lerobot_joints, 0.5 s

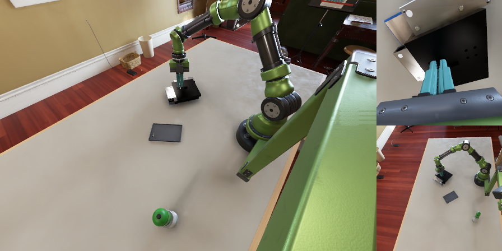R joints 20 41 24 85 -30 77 -152, 459 3 83, -13 14 -98, -70 -71 -1, 6. Camera 28 444 537, 38 -45 -81, -76 -65 0
{"j1.pos": 19.6, "j2.pos": 40.6, "j3.pos": 24.4, "j4.pos": 84.7, "j5.pos": -29.9, "j6.pos": 77.5, "j7.pos": -152.5, "grip.pos": 7}

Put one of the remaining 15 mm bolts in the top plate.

{"j1.pos": 19.6, "j2.pos": 41.1, "j3.pos": 24.3, "j4.pos": 84.9, "j5.pos": -29.8, "j6.pos": 76.6, "j7.pos": -152.1, "grip.pos": 0}
